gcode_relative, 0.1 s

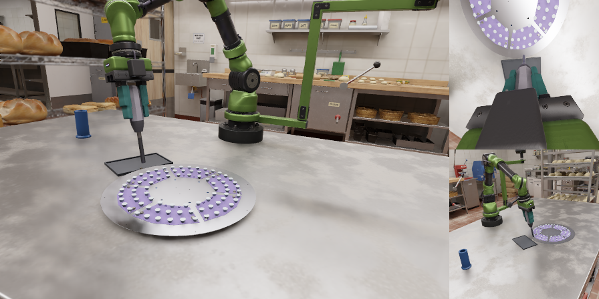R 440 -113 145, 8 20 -98, 94 -35 0, 30. Camera 933 318 263, -88 -36 -30, -39 92 5

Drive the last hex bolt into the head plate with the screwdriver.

G91 G1 X0.0 Y-0.7 Z-1.4 A0.1 B-0.2 C0.3 S0.7
